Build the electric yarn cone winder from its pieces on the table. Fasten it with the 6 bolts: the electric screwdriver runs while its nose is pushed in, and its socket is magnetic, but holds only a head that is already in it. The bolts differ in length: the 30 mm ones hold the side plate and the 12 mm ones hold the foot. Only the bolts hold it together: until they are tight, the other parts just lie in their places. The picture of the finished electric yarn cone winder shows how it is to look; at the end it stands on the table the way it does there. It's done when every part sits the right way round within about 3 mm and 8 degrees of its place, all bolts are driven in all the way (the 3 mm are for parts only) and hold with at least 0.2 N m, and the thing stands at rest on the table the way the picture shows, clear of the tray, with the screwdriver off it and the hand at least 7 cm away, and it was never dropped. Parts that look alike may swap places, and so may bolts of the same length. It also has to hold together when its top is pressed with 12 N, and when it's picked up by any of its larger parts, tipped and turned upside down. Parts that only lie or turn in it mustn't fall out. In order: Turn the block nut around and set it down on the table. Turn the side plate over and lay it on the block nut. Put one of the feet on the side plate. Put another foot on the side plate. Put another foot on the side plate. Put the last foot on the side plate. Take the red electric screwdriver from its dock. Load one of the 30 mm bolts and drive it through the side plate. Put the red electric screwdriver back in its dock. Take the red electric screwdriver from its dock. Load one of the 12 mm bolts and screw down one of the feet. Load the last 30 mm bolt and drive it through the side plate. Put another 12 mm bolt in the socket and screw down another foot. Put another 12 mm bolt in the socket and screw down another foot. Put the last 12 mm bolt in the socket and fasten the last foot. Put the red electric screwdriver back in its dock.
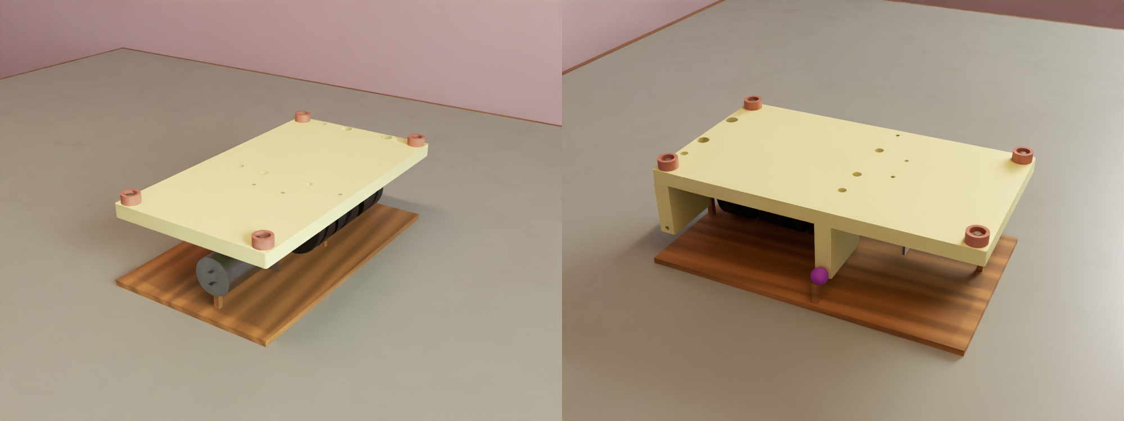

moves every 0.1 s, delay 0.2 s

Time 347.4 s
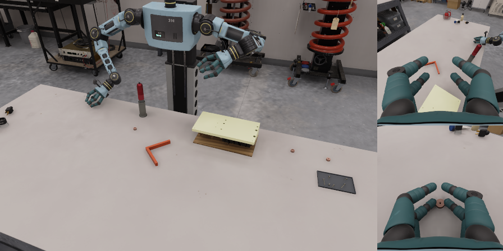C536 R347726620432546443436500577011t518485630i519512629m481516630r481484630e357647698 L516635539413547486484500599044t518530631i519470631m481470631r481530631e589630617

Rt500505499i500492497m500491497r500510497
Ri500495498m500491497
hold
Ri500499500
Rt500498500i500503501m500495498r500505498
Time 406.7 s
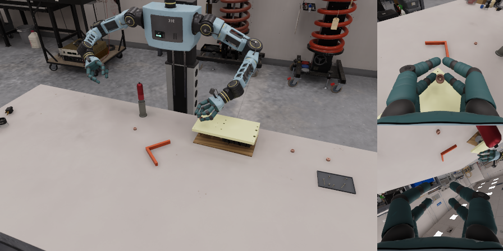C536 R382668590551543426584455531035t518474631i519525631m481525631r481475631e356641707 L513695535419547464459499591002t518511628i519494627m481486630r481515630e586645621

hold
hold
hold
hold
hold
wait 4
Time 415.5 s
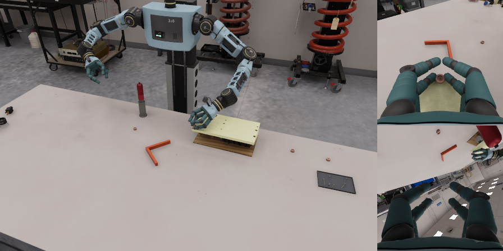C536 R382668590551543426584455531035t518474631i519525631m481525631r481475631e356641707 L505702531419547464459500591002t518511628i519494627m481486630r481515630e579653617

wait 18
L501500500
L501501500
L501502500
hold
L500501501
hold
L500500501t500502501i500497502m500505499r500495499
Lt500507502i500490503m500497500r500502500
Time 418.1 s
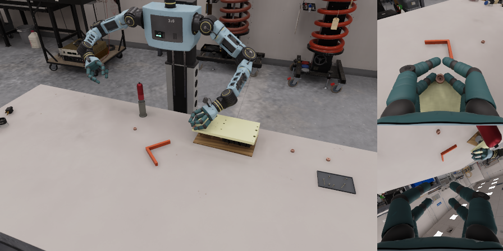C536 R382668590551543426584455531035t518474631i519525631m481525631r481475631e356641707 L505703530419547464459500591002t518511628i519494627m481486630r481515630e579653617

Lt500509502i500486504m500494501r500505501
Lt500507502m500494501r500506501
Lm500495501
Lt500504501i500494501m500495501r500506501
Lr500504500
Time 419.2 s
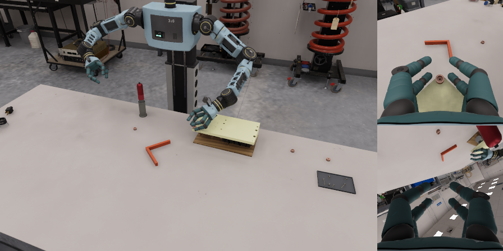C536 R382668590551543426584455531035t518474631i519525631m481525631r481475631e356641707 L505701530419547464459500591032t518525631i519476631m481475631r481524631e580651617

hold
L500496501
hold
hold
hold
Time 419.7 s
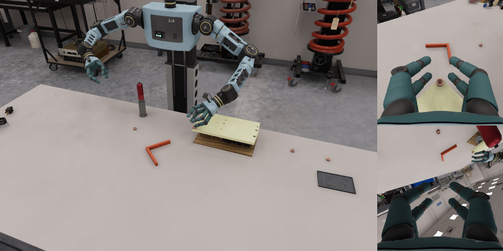C536 R382668590551543426584455531035t518474631i519525631m481525631r481475631e356641707 L505697530419547464459500591033t518525631i519475631m481475631r481524631e581649617

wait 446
L497495502
L492489504500501500500
L478489508500504500500
L462495514500507499500
L449503519500510499500e485510485
L442508521500511499500
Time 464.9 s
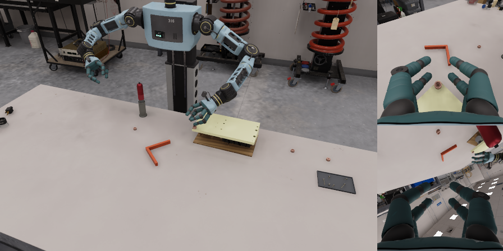C536 R382668590551543426584455531035t518474631i519525631m481525631r481475631e356641707 L501694532419547466461500592033t518525631i519475631m481475631r481524631e581649615

L439511523500512500500
L439513524500512500500
L440514525500512500500
L440513525500511500500
L441513525500511500500
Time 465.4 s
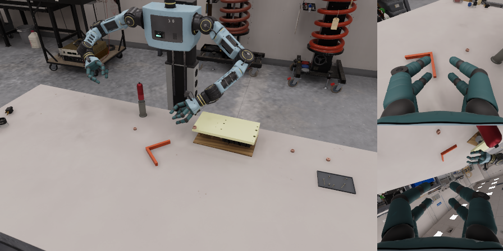C536 R382668590551543426584455531035t518474631i519525631m481525631r481475631e356641707 L478698540415548478475500597033t518525631i519475631m481475631r481524631e571656609

L441513524500511500500
L441513524500512500500
L440513523500512500500e456514486
L440513523500512500500
L440513523500511500500
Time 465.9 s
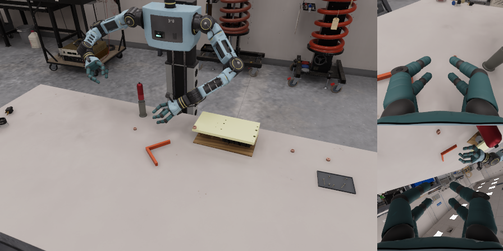C536 R382668590551543426584455531035t518474631i519525631m481525631r481475631e356641707 L454704549412547492491500600033t518525631i519475631m481475631r481524631e556664604

L442515522500510500500
L446516520500510501500
L457521516499508501500
L471526512
L484527507500503500500
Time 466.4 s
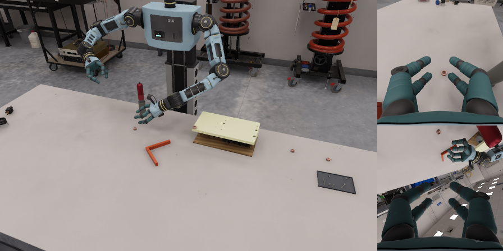C536 R382668590551543426584455531035t518474631i519525631m481525631r481475631e356641707 L430710558412547506506499600033t518525631i519475631m481475631r481524631e536669601

L493524504500501500500
R502499501 L498517502
hold
hold
hold
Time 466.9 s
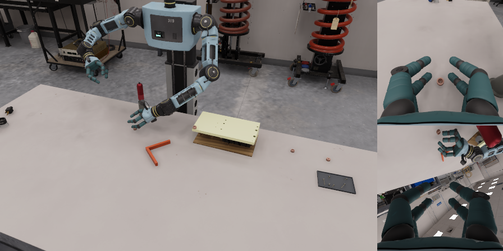C536 R382668590551543426584455531035t518474631i519525631m481525631r481475631e356641707 L424720560412546509510500599033t518525631i519475631m481475631r481524631e528671603

hold
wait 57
L501501501t500499500i500501500m500501500
L501508501
L500515502
L500517502
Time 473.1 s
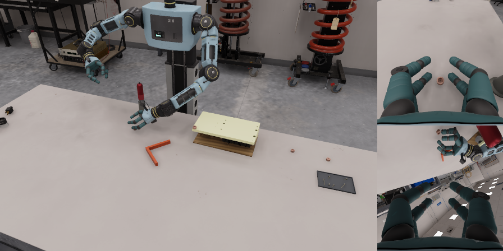C536 R382668590551543426584455531035t518474631i519525631m481525631r481475631e356641707 L424721560412547509510500600033t518524631i519475631m481475631r481524631e528671603

L500515502
L501510501
L501505501
hold
Lt500498500i500502500m500501500r500499500
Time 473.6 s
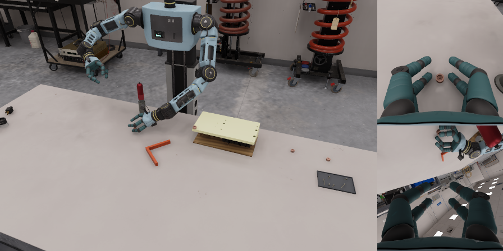C536 R382668590551543426584455531035t518474631i519525631m481525631r481475631e356641707 L424726560412546509510500599032t518524631i519476631m481476631r481524631e524672604

Lt500499500i500501500
Lt500496500i500505500m500505500r500495500
Li500504500
Lt500497500
Lt500497499i500504499m500504499r500496499
Lt500494498i500509497m500509497r500491497
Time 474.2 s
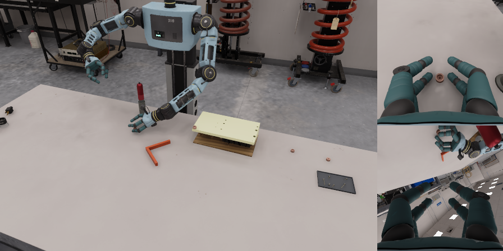C536 R382668590551543426584455531035t518474631i519525631m481525631r481475631e357641707 L424726560412546509510500600024t518520631i519480631m481478631r481522631e524672604

Lt500492497i500511496m500512496r500489496
Li500510497m500512497r500489497
Lt500495499i500507498
Lm500508498r500493499
hold
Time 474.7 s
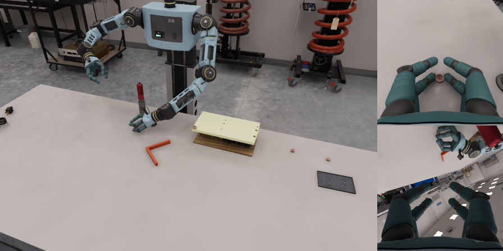C536 R382668590551543426584455531035t518474631i519525631m481525631r481475631e357641707 L424726560412546509510500600005t518512628i519491628m481484630r481515629e524672604

hold
Lr500494498
Lt500502501i500497502m500505499r500497499
Lt500501500i500499500m500508497r500495498
Lt500499500i500501500r500494498
Lt500499499
hold
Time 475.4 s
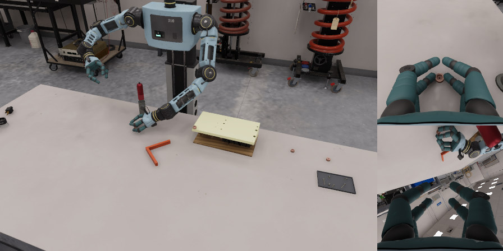C536 R382668590551543426584455531035t518474631i519525631m481525631r481475631e357641707 L424726560412546509510500600002t518511629i519492628m481484630r481515630e524672604

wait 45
Lt500502501i500497501m500505499r500497499
Lt500501501i500499500m500507498r500495498
Lt500500501m500508498r500494498
Lt500499500
Li500501499m500508497
hold
hold
hold
hold
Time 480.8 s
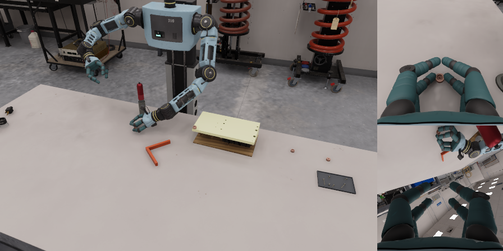C536 R382668590551543426584455531035t518474631i519525631m481525631r481475631e357641707 L424726560412546509510500600000t518510629i519494628m481484630r481515630e524672604

hold
Li500500501
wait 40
L501498501
L501495501
L501490501
L502485501
L502488501
hold
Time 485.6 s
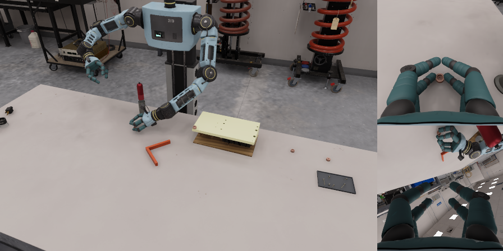C536 R382668590551543426584455531035t518474631i519525631m481525631r481475631e356641707 L424724560412547509510500600000t518510629i519494628m481485630r481515630e526672604

L501496501
hold
hold
hold
hold
hold
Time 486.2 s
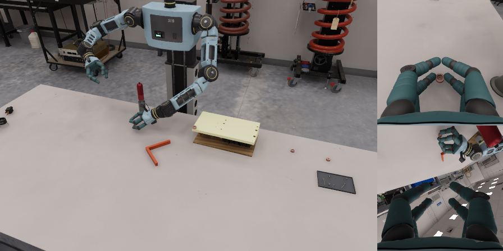C536 R382668590551543426584455531035t518474631i519525631m481525631r481475631e356641707 L424722561412547509510500600000t518510629i519494628m481485630r481515630e527671604

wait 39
L502496500
L505487500
L512479500500501500500e520494493
L529475501500502500500
L544476501500503500500
L556479501500504500500
L561482501500505500500
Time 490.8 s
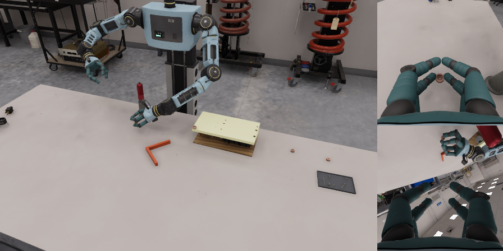C536 R382668590551543426584455532035t518474631i519525631m481525631r481475631e356641707 L429716560412547509511500599000t518510629i519494628m481485630r481515630e537670602

L562483501500505500500
L562484501501506500500
L563485501501506500500
L564485501501506501500e541481508
L565484501500505501500
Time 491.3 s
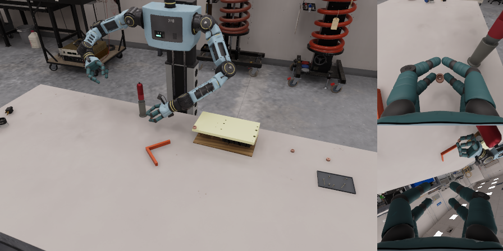C536 R382668590551543426584455532035t518474631i519525631m481525631r481475631e357641707 L453709561413548514516500599000t518510629i519494628m481485630r481515630e556665605

L565484502500505501500
L565485502500505500500
L565485502500505500500
L565485501500505500500
L564484500501506501500
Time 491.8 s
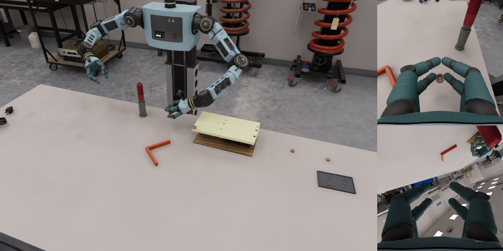C536 R382668590551543426584455532035t518474631i519525631m481525631r481475631e357641707 L478704562414548520522500597000t518510629i519494628m481485630r481515630e572656610

L564484500501506501500
L563484501500505501500
L563484501500505500500
L563484501500505500500
L562485502500505500500e514474502
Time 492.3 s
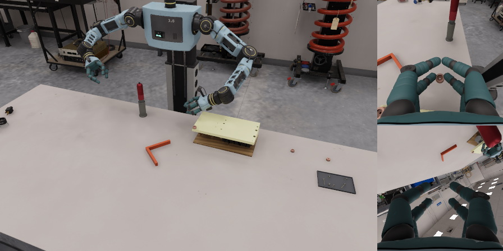C536 R382668590551543426584455532035t518474631i519525631m481525631r481475631e356641707 L503698562415547525528500596000t518510629i519494628m481485630r481515630e582646614

L557489503500505501500
L544498504500504501500
L529507506501504501500
L513512506
L503512505
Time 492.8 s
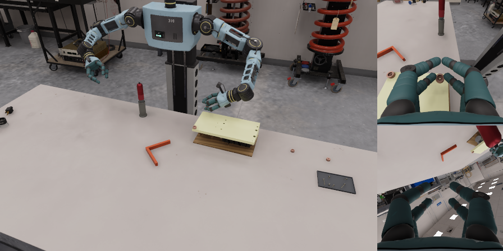C536 R382668590551543426584455532035t518474631i519525631m481525631r481475631e356641707 L525694563417547530534500594000t518510629i519494628m481485630r481515630e586639615

L498508503
hold
hold
hold
hold
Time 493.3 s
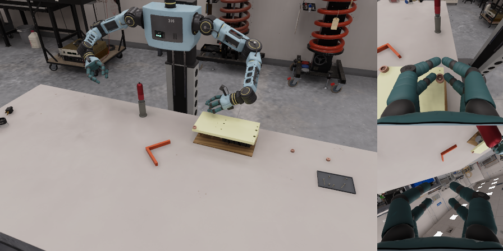C536 R382668590551543426584455531035t518474631i519525631m481525631r481475631e356641707 L526697564417546532536499593000t518510629i519494628m481485630r481515630e585641615

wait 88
L493501505
L483504509
L478508510
L480511509
L486510507
hold
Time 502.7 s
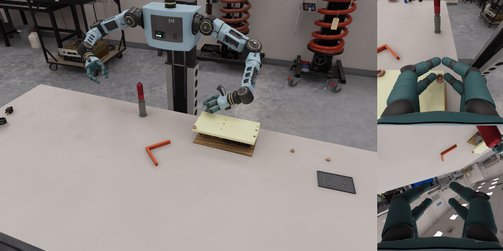C536 R382668590551543426584455531035t518474631i519525631m481525631r481475631e356641707 L521699566417546532536499593000t518510629i519494628m481485630r481515630e584642616

L497503502
hold
hold
hold
hold
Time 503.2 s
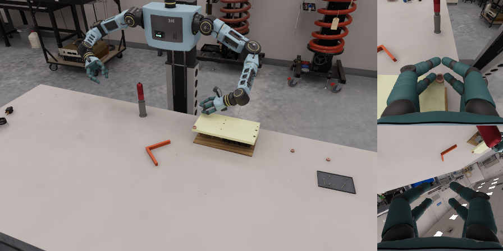C536 R382668590551543426584455531035t518474631i519525631m481525631r481475631e356641707 L519702567417546532536499593000t518510629i519494628m481485630r481515630e584644616

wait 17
L500500501
L500501501
L500502501
L500502501
L500502501
hold
Lt500501500i500498500m500505498r500495498
Lt500505501i500493502m500501500r500499500
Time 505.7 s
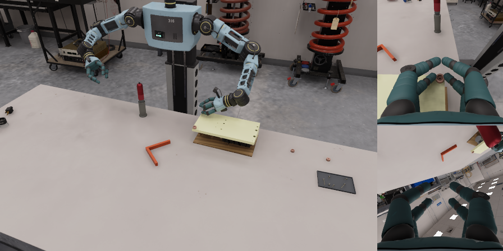C536 R382668590551543426584455531035t518474631i519525631m481525631r481475631e356641707 L519702567417546532536499593000t518510629i519494628m481485630r481515630e584644616

Lt500507502i500489503m500498501r500503501
Lt500509502i500487503m500494501r500506501
Lm500494501r500506501
hold
Lm500498500r500501500
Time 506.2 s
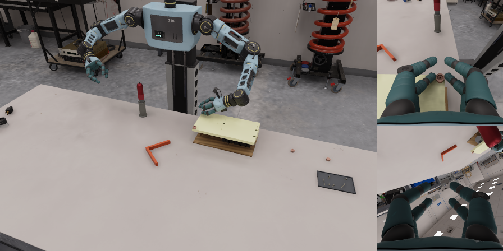C536 R382668590551543426584455531035t518474631i519525631m481525631r481475631e356641707 L519703567417546532536499593018t518518631i519483630m481482631r481518631e583644616

Lt500504500i500496500m500497500r500503500
L500498501
L501497501t500504500i500496500m500497500r500503500
L501494501r500502500
L501490500m500498500r500502500
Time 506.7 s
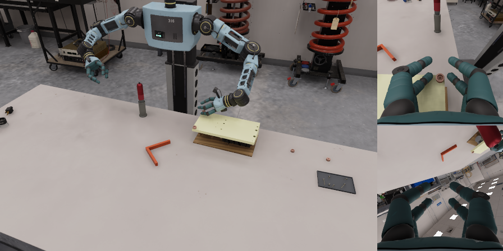C536 R382668590551543426584455531035t518474631i519525631m481525631r481475631e356641707 L519702567417546532536499593030t518524631i519477631m481477631r481523631e584644616

L500485500
L500481501
L500483501
hold
hold
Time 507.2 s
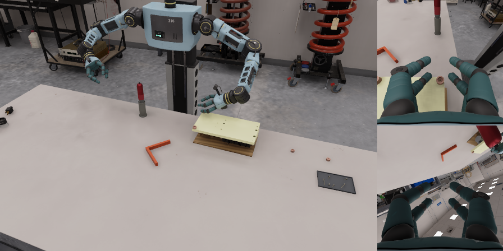C536 R382668590551543426584455531035t518474631i519525631m481525631r481475631e356641707 L519697567418547532536499593033t518525631i519475631m481475631r481525631e585640616

L500498501500500500500
hold
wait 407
R500499501
R500488502 L500493501
R500473502e495484501 L500485501
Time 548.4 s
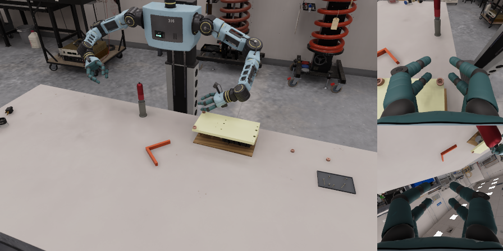C536 R382668590551543426584455531035t518474631i519525631m481525631r481475631e356641707 L519696567418547532536499593033t518525631i519475631m481475631r481525631e586640616

R499461502 L500484501
R500456502 L500489501
R500466502
R500479501
hold
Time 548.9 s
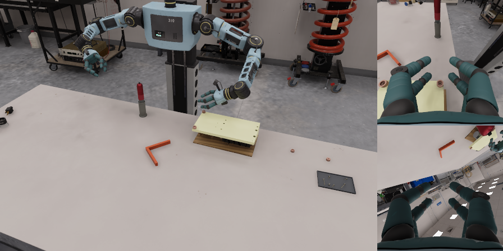C536 R382656590551543426584455531035t518474631i519525631m481525631r481475631e354635708 L519692567418547532536499593033t518525631i519475631m481475631r481525631e587636616

hold
hold
hold
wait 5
B500503500
B500510500
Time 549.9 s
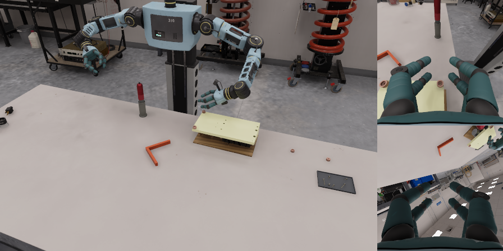C536 R382653590551543426584455531035t518474631i519525631m481525631r481475631e354634707 L519692567418547532536499593033t518525631i519475631m481475631r481525631e587636616

B500519500
B500528500
B500536500
B500544500
B500551500
